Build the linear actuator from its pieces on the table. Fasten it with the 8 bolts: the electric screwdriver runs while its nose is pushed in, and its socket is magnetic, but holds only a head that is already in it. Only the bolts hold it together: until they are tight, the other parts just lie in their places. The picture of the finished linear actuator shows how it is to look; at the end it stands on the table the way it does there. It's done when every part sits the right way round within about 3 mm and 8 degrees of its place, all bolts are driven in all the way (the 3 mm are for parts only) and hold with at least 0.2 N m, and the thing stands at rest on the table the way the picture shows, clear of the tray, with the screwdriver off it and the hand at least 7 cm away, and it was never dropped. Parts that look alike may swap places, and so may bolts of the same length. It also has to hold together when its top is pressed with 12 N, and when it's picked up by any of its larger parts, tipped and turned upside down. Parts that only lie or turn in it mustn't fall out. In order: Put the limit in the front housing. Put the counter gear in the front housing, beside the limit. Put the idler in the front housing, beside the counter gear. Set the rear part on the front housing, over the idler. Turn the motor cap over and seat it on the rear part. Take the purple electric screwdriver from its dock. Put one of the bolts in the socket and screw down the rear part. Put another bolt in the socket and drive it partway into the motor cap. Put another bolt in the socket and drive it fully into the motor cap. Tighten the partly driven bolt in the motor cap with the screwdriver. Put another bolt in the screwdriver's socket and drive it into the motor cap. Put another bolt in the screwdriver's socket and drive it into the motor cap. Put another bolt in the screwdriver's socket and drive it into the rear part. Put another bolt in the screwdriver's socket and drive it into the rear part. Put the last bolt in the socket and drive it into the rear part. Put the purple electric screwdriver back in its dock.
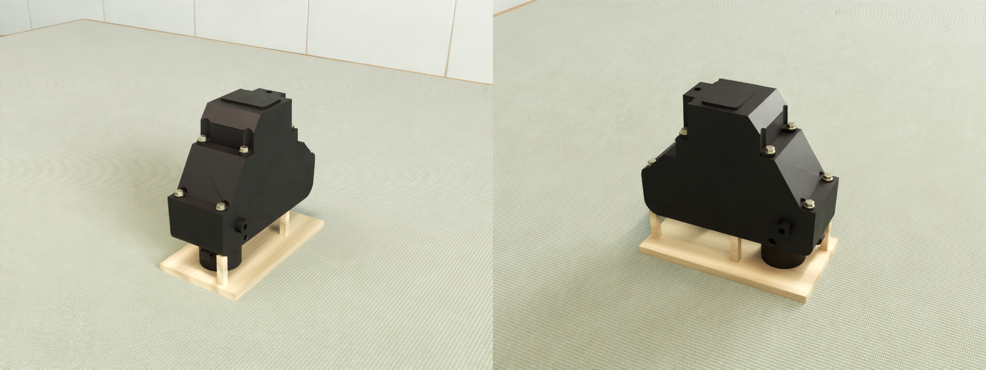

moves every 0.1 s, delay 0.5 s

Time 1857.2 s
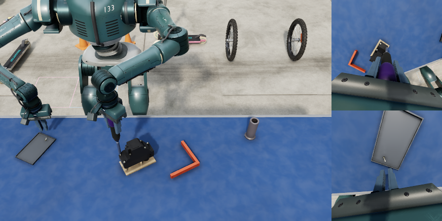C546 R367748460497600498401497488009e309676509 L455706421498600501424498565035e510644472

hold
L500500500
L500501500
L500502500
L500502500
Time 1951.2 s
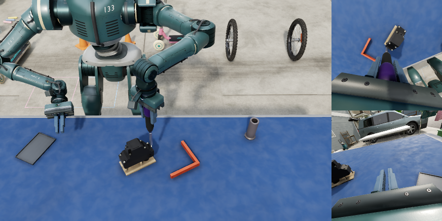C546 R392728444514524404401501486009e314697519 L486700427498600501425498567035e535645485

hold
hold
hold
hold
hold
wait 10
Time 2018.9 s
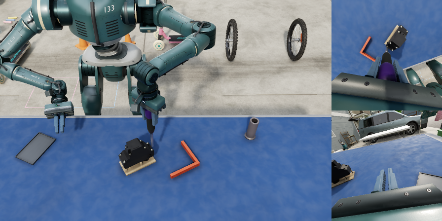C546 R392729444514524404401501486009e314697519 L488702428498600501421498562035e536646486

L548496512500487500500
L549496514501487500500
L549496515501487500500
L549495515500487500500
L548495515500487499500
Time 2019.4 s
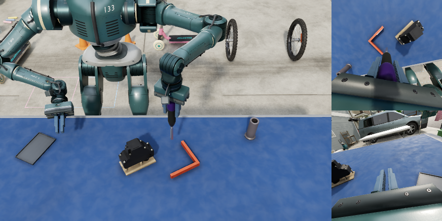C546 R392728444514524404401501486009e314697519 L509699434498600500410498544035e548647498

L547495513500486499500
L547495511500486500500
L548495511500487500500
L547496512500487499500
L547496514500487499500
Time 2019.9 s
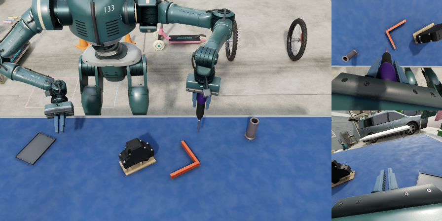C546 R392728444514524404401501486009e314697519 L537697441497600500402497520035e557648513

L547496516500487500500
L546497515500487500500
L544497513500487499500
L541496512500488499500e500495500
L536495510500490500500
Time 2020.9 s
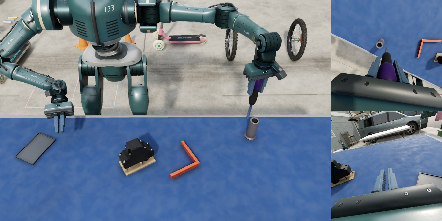C546 R392728444514524404401501486009e314697519 L586694455498600499404498472035e562649526

hold
hold
hold
hold
hold
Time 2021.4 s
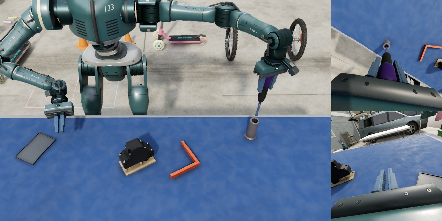C546 R392728444514524404401501486009e315696519 L595693458498600499407498464035e562648525

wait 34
L500500500
L500502500
L499506500
L499510501
L500515501
L500519501
L499522501
L500524500
L501526499
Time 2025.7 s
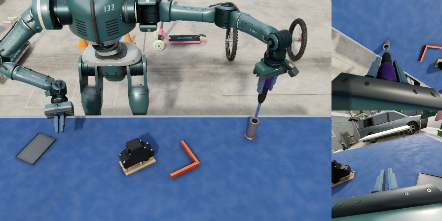C546 R392728444514524404401501486009e314696519 L595694458498600499407498464035e562649525

L500527500
L500526500
L500524500
L500519500
L499510500
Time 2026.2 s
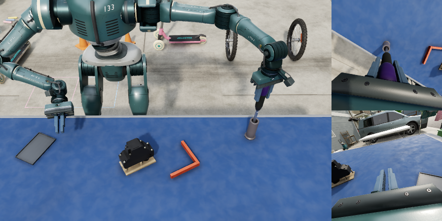C546 R392728444514524404401501486009e314696519 L595706458498600499407498464035e562651527

L499503500
hold
L500499500
hold
hold
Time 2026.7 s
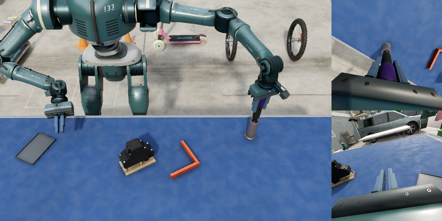C546 R392728444514524404401501486009e314696519 L595719458498600499407498464035e562654526

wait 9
L499500501
L499501501
L500502500
L500503500
L500504500
L500504500
L500503500
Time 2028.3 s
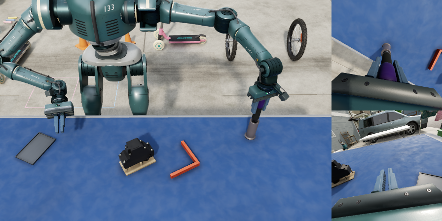C546 R392728444514524404401501486009e314696519 L595721458498600499407498464035e562654526

L499503499
L499502499
hold
hold
hold
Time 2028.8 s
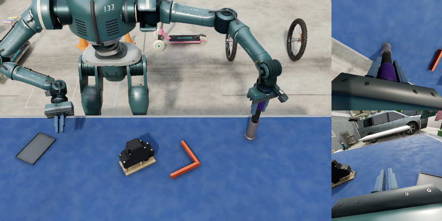C546 R392728444514524404401501486009e315696519 L595724459498600499407498464035e562655526

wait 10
L498501499499500501520
hold
hold
hold
hold
L501495500
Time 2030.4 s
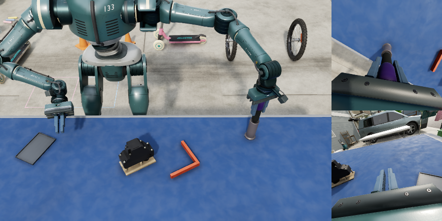C546 R392728444514524404401501486009e315696519 L596725459499600499407499464035e562655526

L501487500
L500476500
L499467500
L499462499
L500462499
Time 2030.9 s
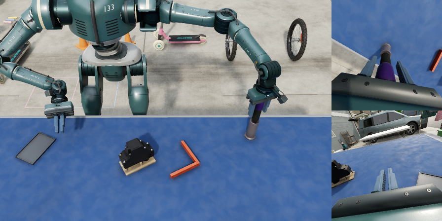C546 R392728444514524404401501486009e314696519 L595725458498600499407498464055e562655526

L500468500
L500477501
L501488501
L500496500
hold
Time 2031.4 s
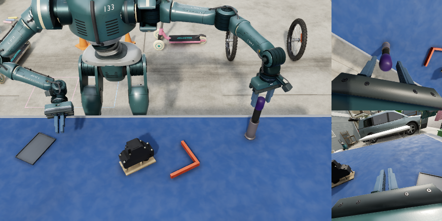C546 R392728444514524404401501486009e314696519 L595708458498600498407498464055e562653527

hold
hold
hold
hold
hold
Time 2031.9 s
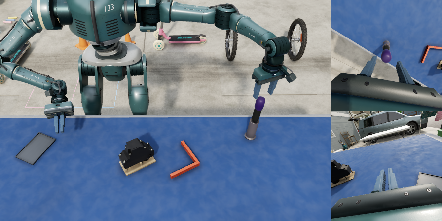C546 R392728444514524404401501486009e314696519 L595700458498600499407498464055e562651526

hold
hold
hold
hold
hold
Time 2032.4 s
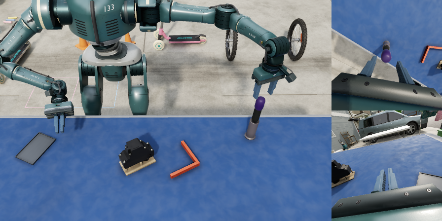C546 R392728444514524404401501486009e314696519 L595700458498600499407498464055e562651526

hold
hold
hold
hold
hold
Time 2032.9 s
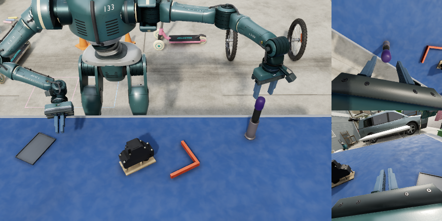C546 R392728444514524404401501486009e314696519 L595700458498600499407498464055e562651526

done
